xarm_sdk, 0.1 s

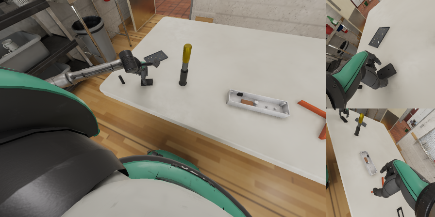R 400 -410 317, -1 1 -100, 76 65 0, 37, tips 15 11 124, 15 82 125, 6 43 74, -10 40 66, -22 39 60. L 479 341 41, 0 0 -100, -91 -41 0, 35, tips 15 -13 124, 15 -81 125, 6 -44 74, -10 -40 66, -21 -39 59. Base. Head 26 54. Camera 125 32 500, 41 25 -88, 43 -90 -6
right.set_servo_cartesian([400.0, -410.0, 316.7, 180.0, -0.5, 130.2])
right.set_gripper_position(325)
right.move_thumb(14.8, 11.2, 124.2)
right.move_index(15.0, 82.2, 125.4)
right.move_middle(6.2, 43.5, 74.3)
right.move_ring(-10.2, 39.8, 65.8)
right.move_little(-21.7, 38.6, 59.8)
left.set_servo_cartesian([478.9, 340.9, 40.8, -180.0, -0.1, -66.1])
left.set_gripper_position(306)
left.move_thumb(14.9, -12.7, 124.2)
left.move_index(15.1, -80.7, 125.3)
left.move_middle(6.1, -43.7, 74.4)
left.move_ring(-9.8, -40.0, 65.8)
left.move_little(-21.4, -39.4, 59.1)
base.move(0.0, 0.0, 0.0)
head.move(25.6, 53.9)

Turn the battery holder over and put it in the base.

right.set_servo_cartesian([400.0, -409.9, 316.8, 180.0, -0.5, 130.2])
right.move_thumb(14.8, 11.2, 124.3)
right.move_index(15.0, 81.7, 125.4)
right.move_middle(6.2, 43.5, 74.0)
right.move_ring(-10.3, 39.9, 65.8)
right.move_little(-21.3, 39.0, 59.5)
left.set_servo_cartesian([479.1, 341.6, 24.4, -179.8, -0.1, -66.0])
left.set_gripper_position(304)
left.move_thumb(15.2, -12.6, 123.8)
left.move_index(15.1, -80.8, 125.1)
left.move_middle(6.1, -43.7, 74.6)
left.move_ring(-9.9, -40.0, 66.2)
left.move_little(-21.3, -39.4, 59.0)
